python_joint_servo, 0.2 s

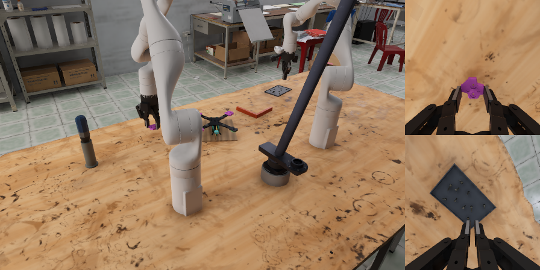R joints -45 53 -28 71 25 62 72, 563 -636 849, 0 1 -100, 84 -55 0, 7. L joints 17 37 8 105 -7 37 47, 503 239 824, 1 0 -100, -79 -61 -1, 40. Camera -542 664 1433, 72 -47 -52, -55 -84 0
right.servo_j([-0.786, 0.922, -0.485, 1.237, 0.431, 1.085, 1.255])
right.gripper.move(0.007)
left.servo_j([0.296, 0.648, 0.137, 1.836, -0.128, 0.648, 0.826])
left.gripper.move(0.040)

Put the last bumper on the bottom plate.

right.gripper.move(0.009)
left.servo_j([0.402, 0.559, 0.177, 1.891, -0.112, 0.656, 0.706])
left.gripper.move(0.031)
